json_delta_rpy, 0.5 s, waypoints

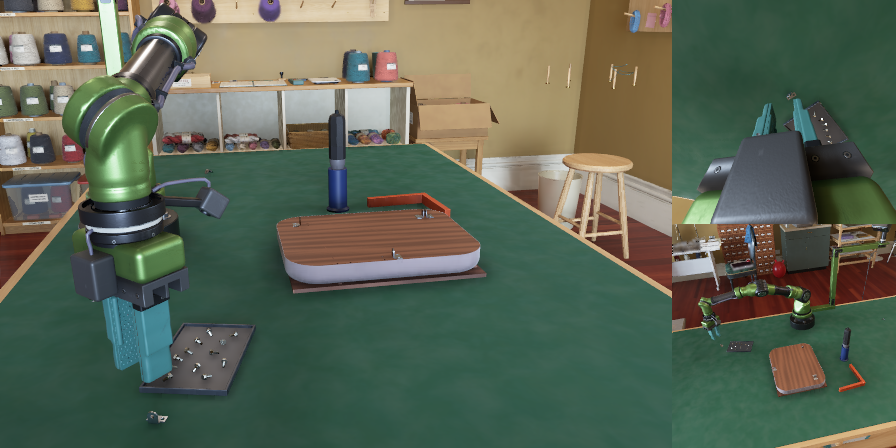R 100 -558 82, 0 0 -100, -71 70 0, 28. Camera 200 -1078 375, 15 94 -32, 99 -16 -1

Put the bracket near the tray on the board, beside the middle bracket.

{"arm": {"position": {"x": -15.8, "y": 2.6, "z": -18.0}, "rotation": {"roll": 0.0, "pitch": 0.1, "yaw": 0.0}}}
